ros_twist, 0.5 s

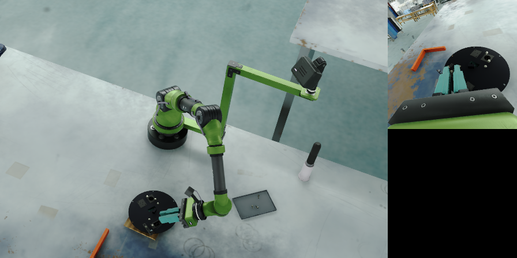R 422 169 842, 30 -84 -45, -95 -28 -11, 12. Camera 1297 494 2383, -64 -19 -75, -37 92 9

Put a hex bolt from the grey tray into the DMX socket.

twist: {linear: {x: -0.135, y: 0.165, z: 0.029}, angular: {x: 0.78, y: -0.39, z: -0.44}}
gripper: {position: 0.016}
